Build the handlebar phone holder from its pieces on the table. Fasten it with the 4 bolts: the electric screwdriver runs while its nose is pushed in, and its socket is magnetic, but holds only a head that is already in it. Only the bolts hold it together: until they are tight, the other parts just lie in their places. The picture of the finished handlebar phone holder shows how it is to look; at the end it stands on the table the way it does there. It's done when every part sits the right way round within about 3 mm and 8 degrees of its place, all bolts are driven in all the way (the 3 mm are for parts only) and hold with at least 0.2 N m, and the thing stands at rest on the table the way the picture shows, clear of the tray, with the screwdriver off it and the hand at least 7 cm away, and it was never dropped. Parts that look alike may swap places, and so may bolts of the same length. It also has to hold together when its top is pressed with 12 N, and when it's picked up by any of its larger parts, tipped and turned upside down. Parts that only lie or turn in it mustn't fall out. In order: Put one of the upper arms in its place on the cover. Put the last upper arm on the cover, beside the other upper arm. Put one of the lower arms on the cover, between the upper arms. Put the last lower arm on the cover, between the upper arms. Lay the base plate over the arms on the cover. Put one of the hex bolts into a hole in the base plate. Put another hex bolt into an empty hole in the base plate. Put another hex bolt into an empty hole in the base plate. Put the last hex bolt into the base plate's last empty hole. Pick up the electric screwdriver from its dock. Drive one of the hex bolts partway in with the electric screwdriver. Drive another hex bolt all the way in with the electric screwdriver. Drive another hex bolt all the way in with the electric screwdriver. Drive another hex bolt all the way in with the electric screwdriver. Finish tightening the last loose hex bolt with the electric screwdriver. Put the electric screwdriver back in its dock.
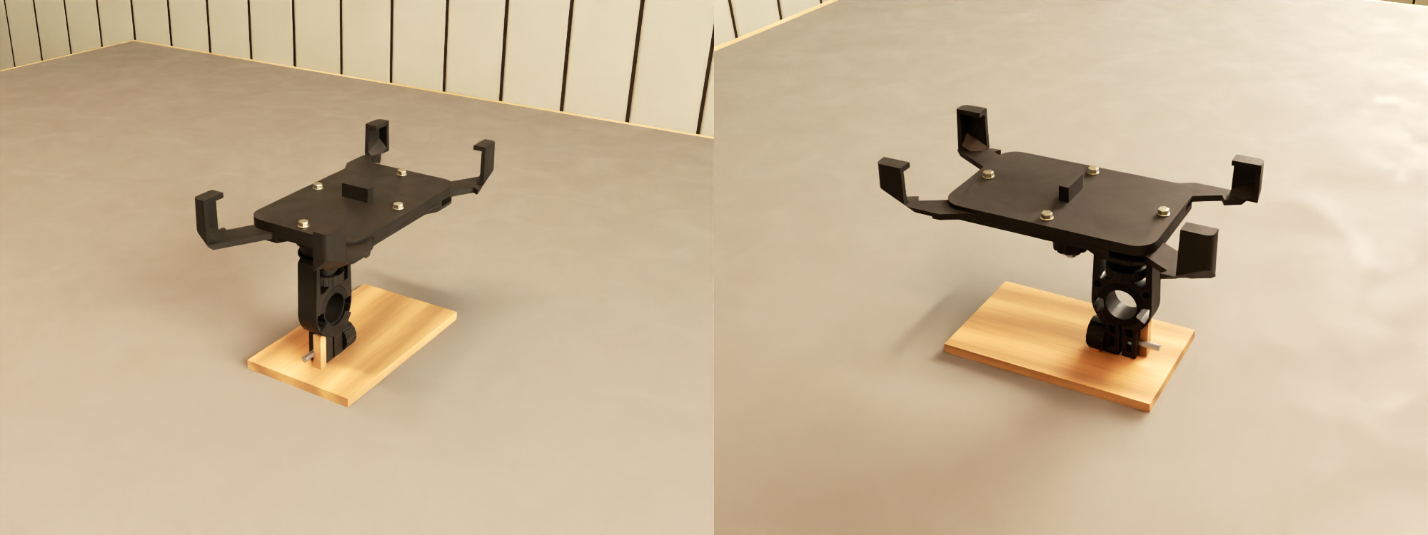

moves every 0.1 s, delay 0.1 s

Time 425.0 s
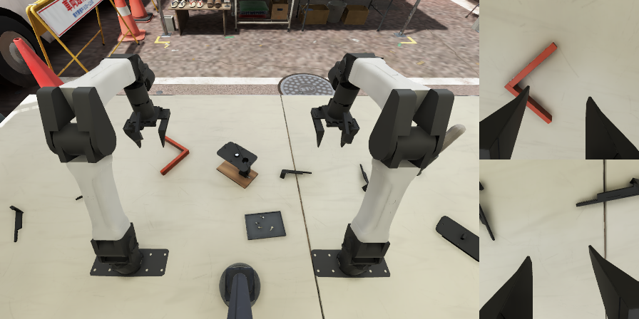C551 R576632371499600496400500501075 L428634373501600498400501501075

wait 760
R499499499500501500500
R496494493501504500500
R493488486503509499500
R488482477504518498500
R483480472503526498500
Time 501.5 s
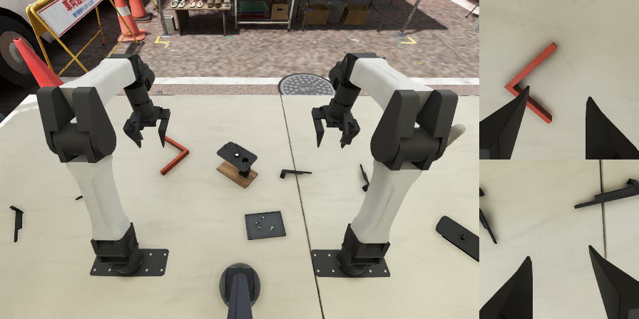C551 R574630368500600498400500509075 L428634373501600498400501501075

R480485471501533499500
R479492473499536499460
R480500478497537498460
R482506484497537497468
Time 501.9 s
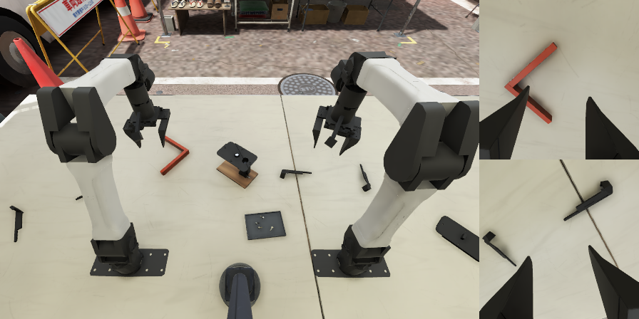C551 R568625359501600499410501544064 L428634373501600498400501501075

R483512489495537496500
R484517494494537495500
R485522500494536495500
R487528505494536494500
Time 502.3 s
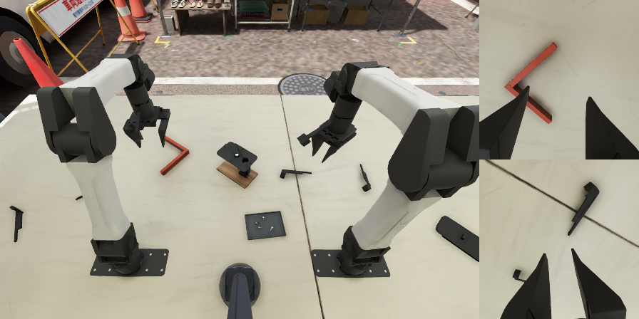C551 R561629355503600492442508581032 L428634373501600498400501501075

R490535510495534493500
R491539514497530493500
R492534513499522495500
R494527510499514497500
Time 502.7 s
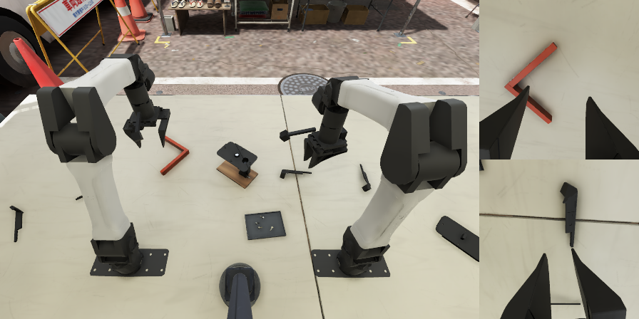C551 R557641358506599484483517597032 L428634373501600498400501501075

R496518505
R497512501
R497507499500499499500
R498505499
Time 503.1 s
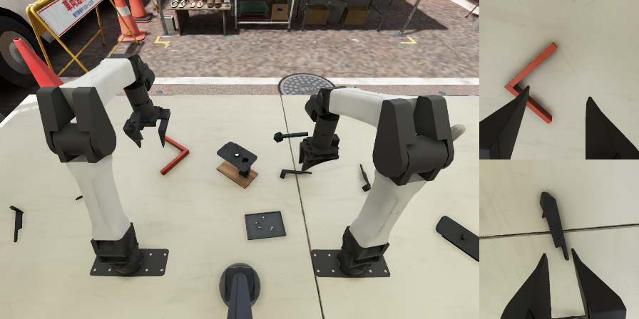C551 R555648361506598483496517598032 L428634373501600498400501501075

hold
hold
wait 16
R500503500
R501506500498501500500
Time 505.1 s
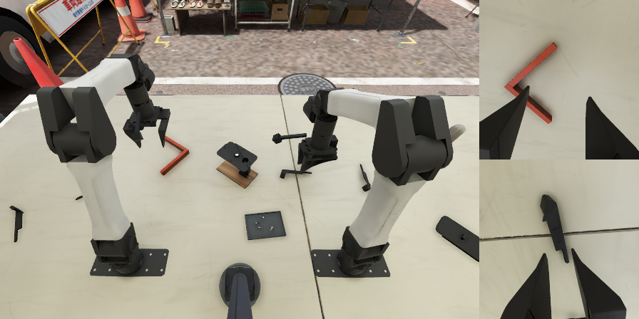C551 R554649361506598484495517598032 L428634373501600498400501501075

R502509499497501501500
R502514498497501501500
R501517498497500501500
R501516498497500501500
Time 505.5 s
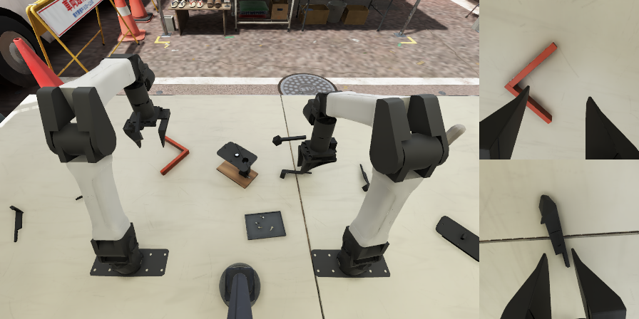C551 R555653360505598480496520598032 L428634373501600498400501501075

R501512499
R501507499
hold
hold
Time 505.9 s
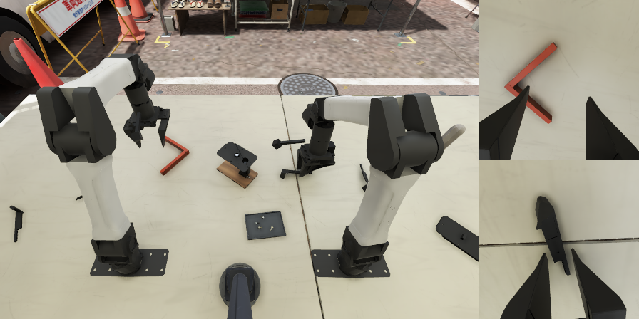C551 R555656360505598479496521598032 L428634373501600498400501501075

R500502499499500500468
hold
hold
R501501501500500501500
R500502501
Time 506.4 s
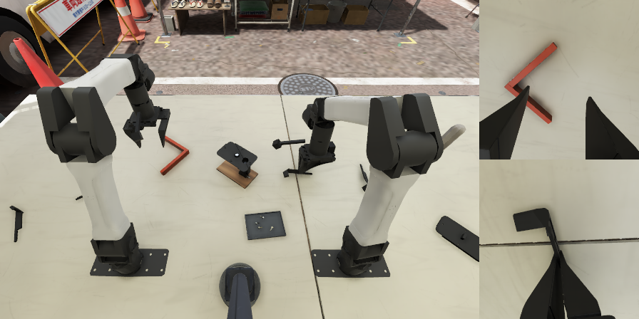C551 R555656360505598478496522598003 L428634373501600498400501501075

R500502500
hold
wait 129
R500498500
R500493500500499500500
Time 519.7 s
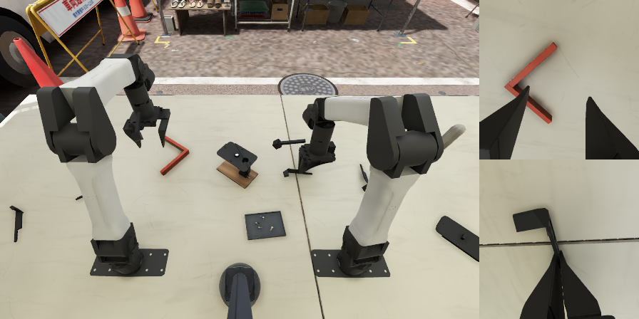C551 R555656360505598479496522598003 L428634373501600498400501501075

R498488499501495500500
R496485498502489500500
R493485495503479498500
R491488491504471497500
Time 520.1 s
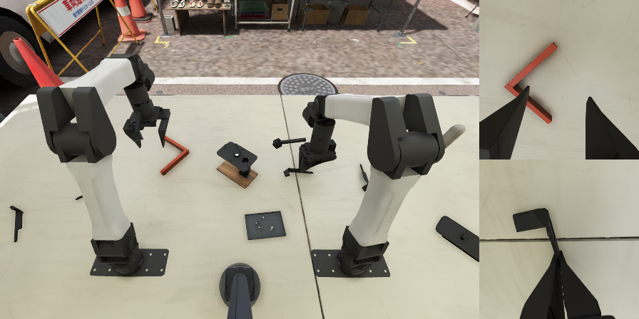C551 R555653359506598479490522597003 L428634373501600498400501501075

R492490489504466496500
R493491489504464495500
R495492489503463494500
R495493489502463494500
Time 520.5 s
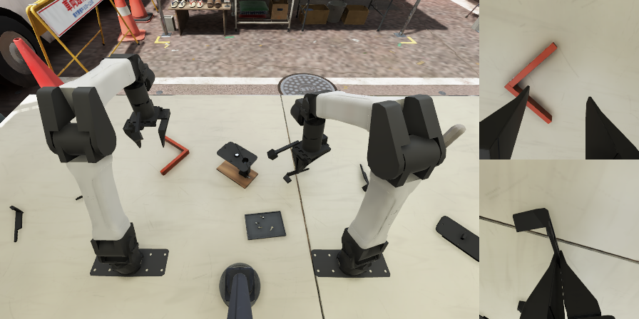C551 R551649355519598491447518583003 L428634373501600498400501501075

R496492490502463493500
R497491492502463492500
R497491494501464491500
R497491496501464491500
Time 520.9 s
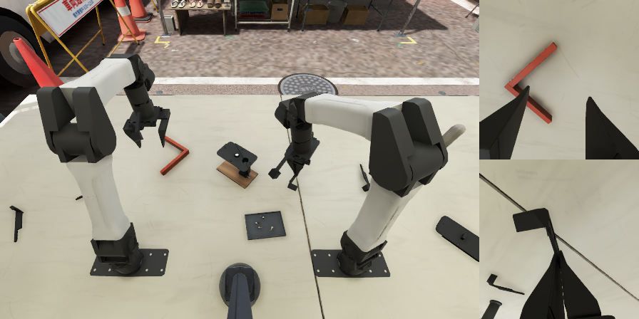C551 R550646352530595505416523549003 L428634373501600498400501501075

R497490497501464490500
R496488499501464489500
R496488500501465488500 L504499502501501499500
R495488501501465488500 L513497504503504497500
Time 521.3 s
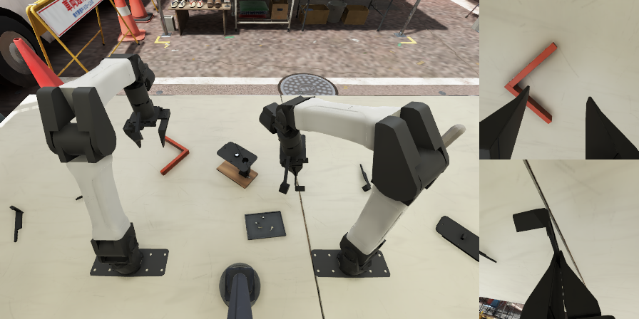C551 R548643351536591521407535507003 L428634373501600498400501501075

R495487501501465487500 L526494507505507493500
R494487502501465486500 L541490510507511489500
R493486502502466484500 L552486510509514486500
R491486502502467483500 L557484508510516485500
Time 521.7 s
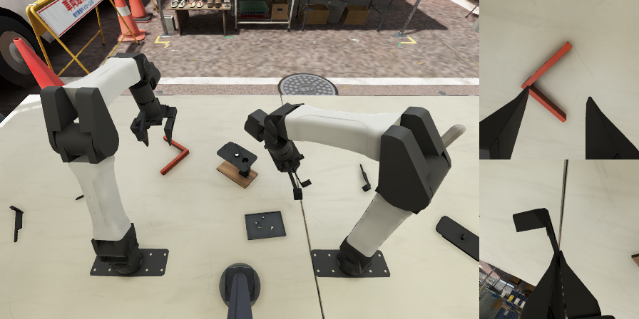C551 R546638352537584539421551466003 L439633376511599503401511511075

R489485502502467483500 L557482505510516485460
R487484502502467482500 L557482502509517484460
R485483502503468481500 L558480498508517484463
R484483502504469480500 L560478494508518484500
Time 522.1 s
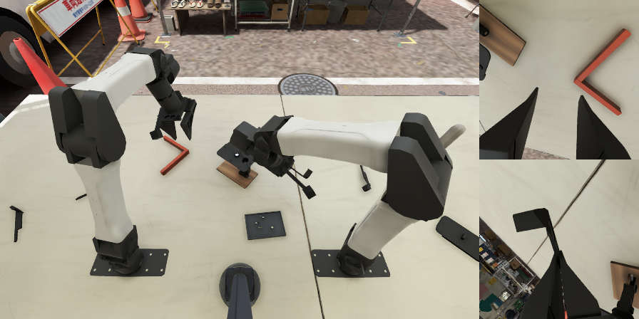C551 R541633353534575557455566440003 L461627377532594509410527534032

R483482501504469479500 L561476490507518484500
R482482499505470478500 L559475486507518484500
R480481496505471478500 L555474483507518484500
R479481494506472477500 L552474480506518483500
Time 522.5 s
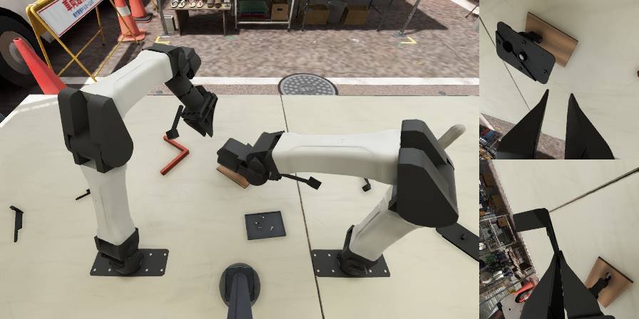C551 R535628353527565571495575434003 L480621374550586507424539552028

R478480492507473476500 L550474478506519483500
R478480490508474476500 L549472476505519484500
R480482489508478479500 L548471473505519484500
R486485490506484484500 L547470471505519484500
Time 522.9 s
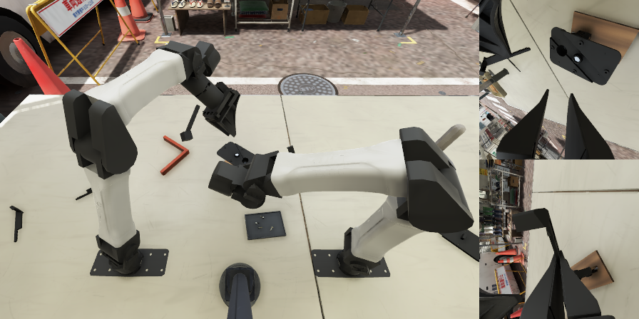C551 R525620350515550585545573449003 L502611364569572496452550572028

R492490493504491490500 L544473467504519484500
L541472464503519485500
L534476467502516487500
L525481474502512490500
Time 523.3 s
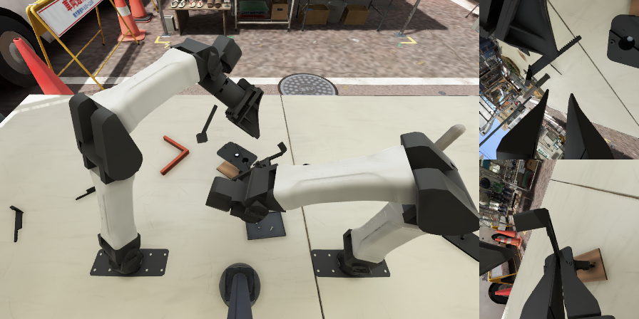C551 R522617348511545589559569458003 L518601352579558481481553582028

L515491483502507494500
L509497491501503497500
L505500496
L502500497
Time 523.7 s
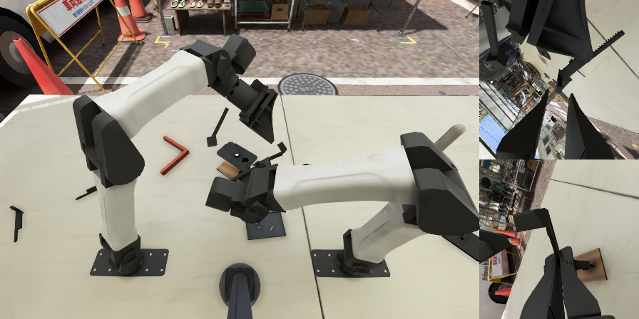C551 R522617348511545589559569458003 L523599347581553475491553584028

hold
hold
hold
hold
L501498498
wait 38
L502499498
L505503498499500500500
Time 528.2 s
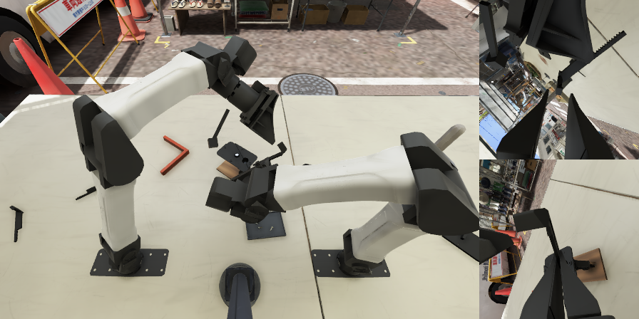C551 R522617348511545589559569458003 L524599346581553475491553584028

L509506498
L514508499
L517510499499500500500
L515511499
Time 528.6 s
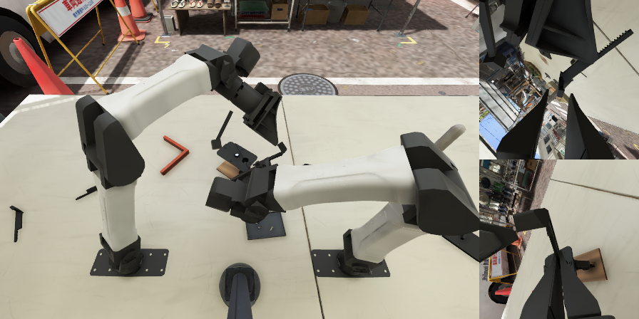C551 R522617348511545589559569458003 L526600346582552475492554584028

L511510499
L507507500
L504505500
L503504500
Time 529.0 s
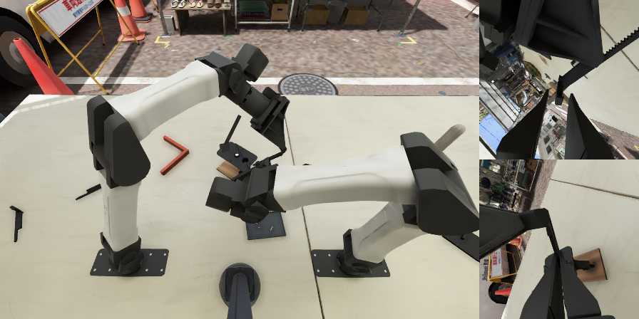C551 R522617348511545589559569458003 L531602345582552475492554584028

L502504500
hold
L501504500499499501473
hold
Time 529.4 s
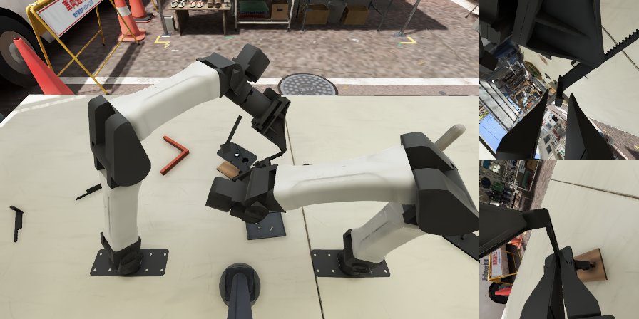C551 R522617348511545589559569458003 L531602345582552475492554584027

L501504500
hold
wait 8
R501498500501500499520
hold
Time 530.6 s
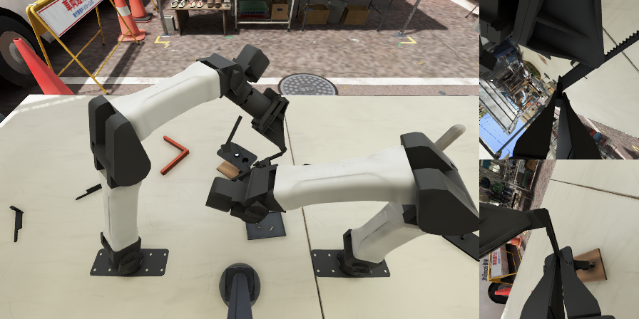C551 R522617348511545589559569458005 L531603345582552475491555583009

hold
hold
R500498499
R499497496
R498496492
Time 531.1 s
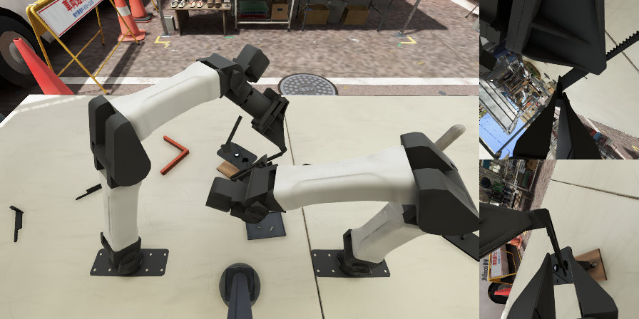C551 R522617348511545589559569458023 L531603345582552475491555583008

R497493485
R497490479
R498489480
R499491485
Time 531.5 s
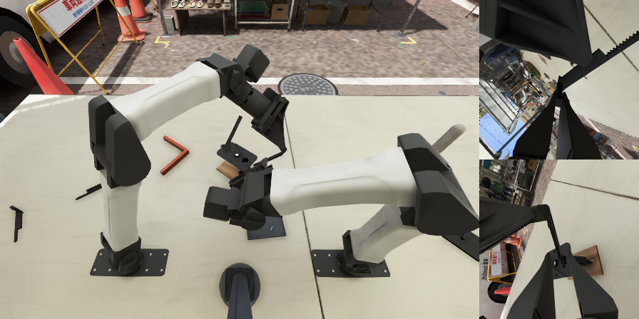C551 R521614342511544589560569458023 L531603345582552475491555583008

R499494492
R499497496
hold
hold
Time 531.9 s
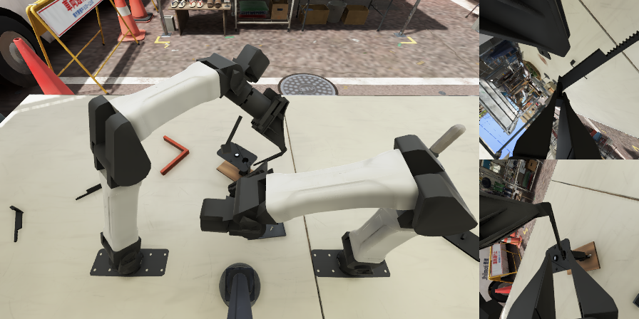C551 R521612339511544589559569458023 L531603345582552475491555583008

hold
hold
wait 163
R500499499500500502500
R503498496498501507500 L501501500
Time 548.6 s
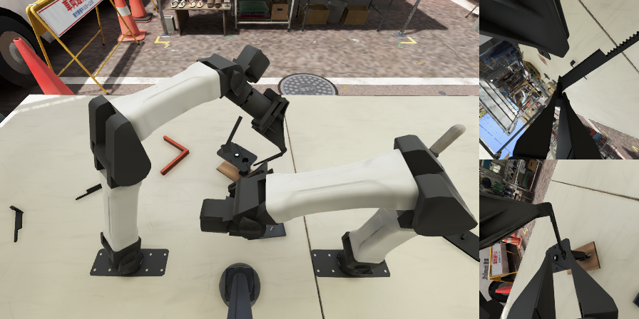C551 R521612339511545589559569458023 L531603345582552475491555583008

R508496491496502514500 L501500500500500500500
R513494487494504523500
R516493484491506529500
R518495483488509532500
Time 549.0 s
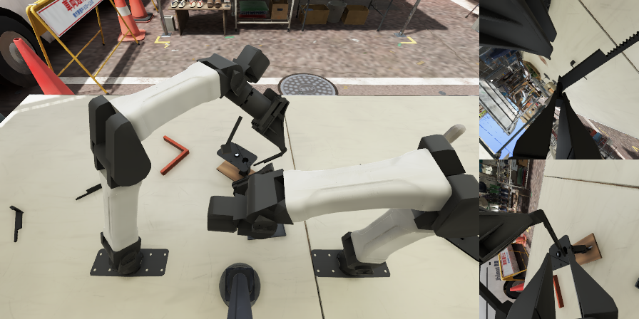C551 R525610335503553585537578450023 L531603345582552475491555583008

R519497483487510531517
R519498483486511531500
R520498482484513531500
R521498481483514530500
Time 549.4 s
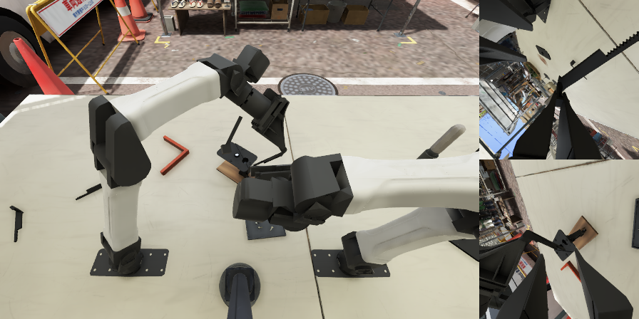C551 R533609328490566574495574433040 L531603345582552475491555583008

R522498481482516528500 L500501500501501501500
R521498480482517527500 L498503499505503502500
R520499480481518526500 L495506499510507505500
R518499479480520525500 L491510498517512508500
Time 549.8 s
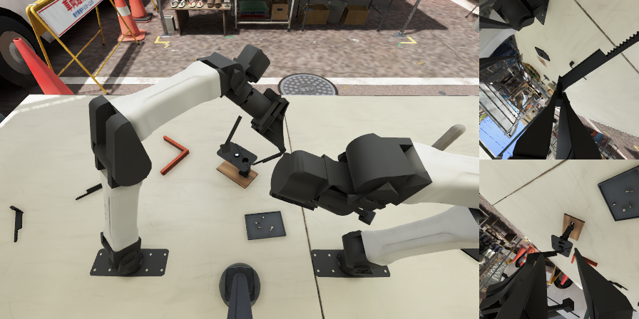C551 R541609321479577560457548423040 L530604345579555475493550586008

R516498480480522523500 L487512498521516510500
R514496481480523521500 L483514497523519512500
R513496484480524519500 L481515497523522513500
R510495489480526516500 L479517498522525513500
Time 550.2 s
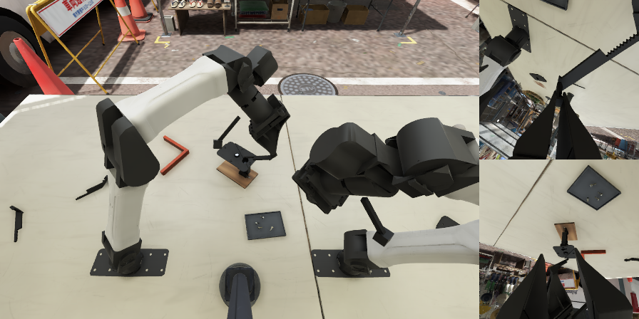C551 R547609314473585545427512433040 L524609344564573476510523597008

R507495498480528513500 L478519498521526512500
R505495513482528510500 L477520497519527512500
R504497528485525507500 L478521496517528512500
R505503543488520503500 L480520496515528511500
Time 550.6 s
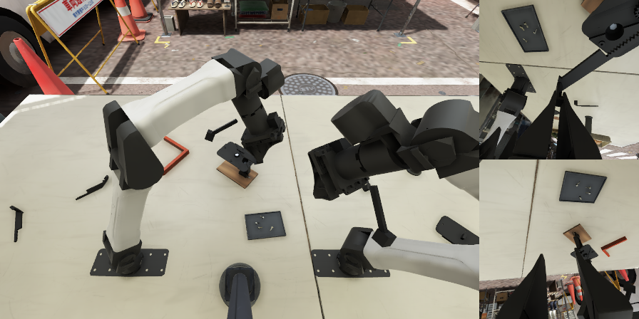C551 R549608318476591533407488464040 L516617343542588478542503591008

R509511551490514498500 L483518497512524509500
R515517554492508494500 L488515497508518507500
R519522552493504492500 L493513497504512505500
R521525547495500492500 L498509497503506502500
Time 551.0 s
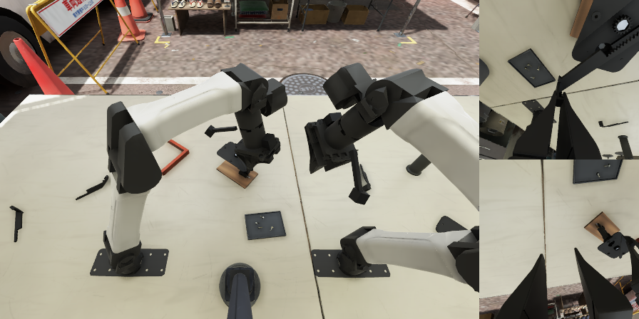C551 R553612334485595526403490479040 L511623342528594479562499578008

R520524540496498492500 L500505497502503500500
R517520530497498493500 L501503497
R513514521498499496500 L501502498
R508508511499499498500
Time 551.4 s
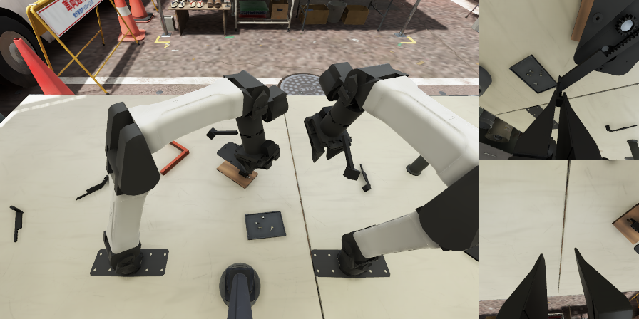C551 R560621348494598521402498479040 L511626341527594479565498576008

hold
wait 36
L501499500501500499500
L502501500501499498500
L503503501502499498500
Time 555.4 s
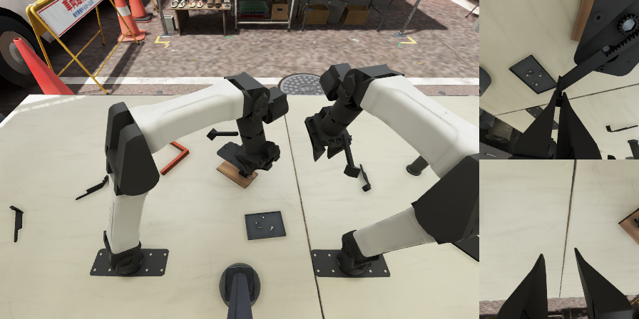C551 R561622349494598520402499478040 L512626341527594479565498576008

L505505502502499498500
L504505502501499498500
L502505501
L500504499
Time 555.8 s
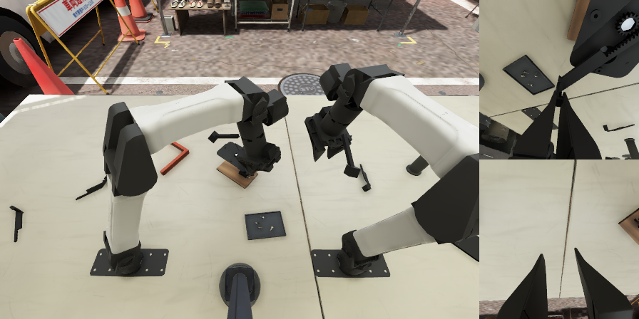C551 R561622349494598520402499478040 L513629342529594481564496577008

L498502499500500500500
L495500499
L494500499500499501500
L493500499
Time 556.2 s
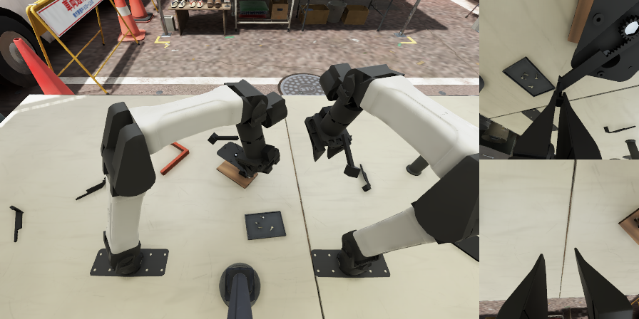C551 R561622349494598520402499478040 L512630342529594481564496577008

L494500501499499501500
hold
L494500500
L495501499499498502500
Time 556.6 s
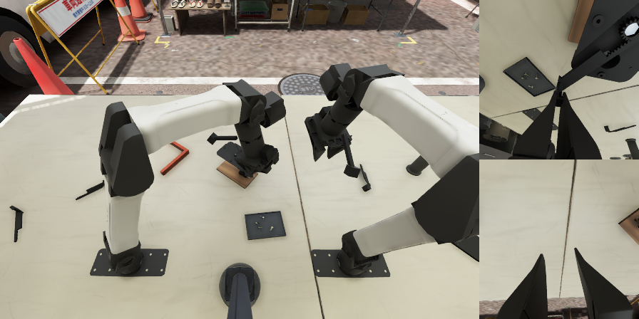C551 R561622349494598520402499478040 L512630342530593481564495577008

L495501498498498502500
L498501499499499500500
L503500500500500499500
L505500500500500498500
L505499501500500498500
L505500500
L503501498499500498500
L501501497498500500500
L498501496498499501500
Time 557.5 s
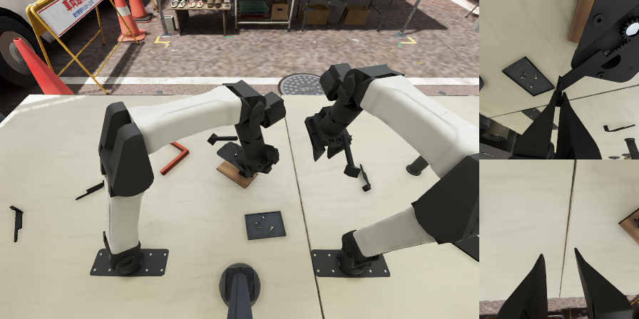C551 R561622349494598520402499478040 L512630342530593480564496577008

L497501497498499502500
L497502496499499502500
L500502497500500501500
L503503499501500499500
hold
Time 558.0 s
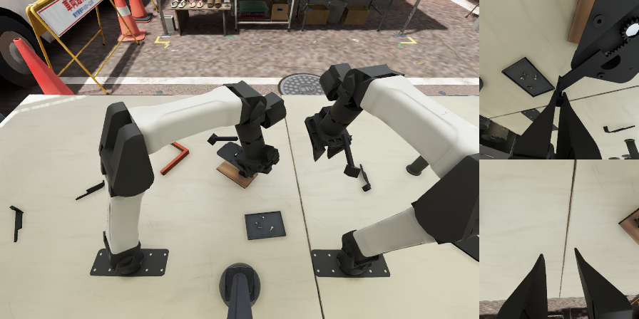C551 R561622349494598520402499478040 L512630342530594481564495577008

L501502498499500501500
L498503497
L496503497498499502500
L496503496498499503500
hold
